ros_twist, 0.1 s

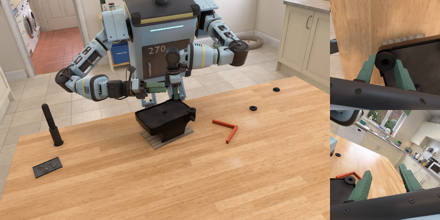R 449 -125 1046, 37 93 0, 65 -27 71, 56. L 302 -26 912, 1 1 -100, 98 -17 1, 39. Base. Camera 1404 -366 1550, -82 21 -53, 29 95 -7

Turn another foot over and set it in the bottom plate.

right_twist: {linear: {x: 0.000, y: 0.000, z: 0.000}, angular: {x: 0.00, y: 0.00, z: 0.00}}
right_gripper: {position: 0.056}
left_twist: {linear: {x: 0.000, y: 0.000, z: 0.000}, angular: {x: 0.00, y: 0.00, z: 0.00}}
left_gripper: {position: 0.000}
cmd_vel: {linear: {x: 0.000, y: 0.000}, angular: {z: 0.00}}
